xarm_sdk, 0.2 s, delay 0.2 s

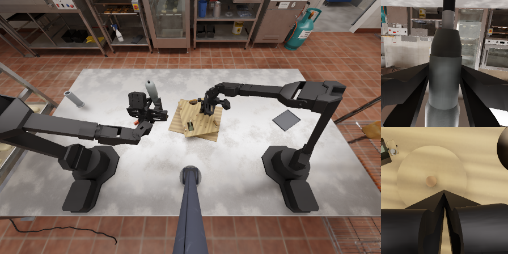R 354 -63 812, 3 34 -94, 100 -9 0, 0. L 283 148 1002, 97 -16 -16, 16 99 -1, 29. Head 0 60. Camera -93 0 1412, 50 0 -87, 0 -100 0
right.set_servo_cartesian([354.1, -63.3, 811.7, 180.0, -20.2, 84.7])
right.set_gripper_position(0)
left.set_servo_cartesian([283.3, 147.8, 1002.0, -176.2, 80.9, 174.3])
left.set_gripper_position(376)
head.move(0.0, 59.9)

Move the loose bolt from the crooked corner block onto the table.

right.set_servo_cartesian([354.0, -63.1, 811.9, 180.0, -20.2, 84.7])
left.set_servo_cartesian([284.4, 155.3, 1001.9, -177.3, 81.0, 173.1])
left.set_gripper_position(247)
